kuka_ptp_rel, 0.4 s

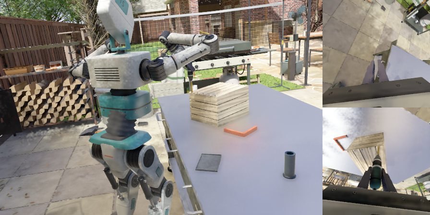R joints 111 41 -82 124 -97 116 -66, 436 -228 1100, 46 -36 -81, 61 79 0, 34. L joints 69 68 -40 117 -109 103 109, 489 373 1068, 49 10 -87, 83 -35 43, 12. Torso joints 345. Base. Camera -1069 -991 1380, 79 54 -29, 53 -84 -11

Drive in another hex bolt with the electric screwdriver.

R: PTP_REL {A1 1.44, A2 -0.25, A3 0.21, A4 -0.95, A5 1.18, A6 0.33, A7 -0.68}
R: GRIP(0.1)
L: PTP_REL {A1 -0.22, A2 0.26, A3 0.05, A4 0.17, A5 0.06, A6 -0.25, A7 0.03}
SET_torso({t1 1.0})
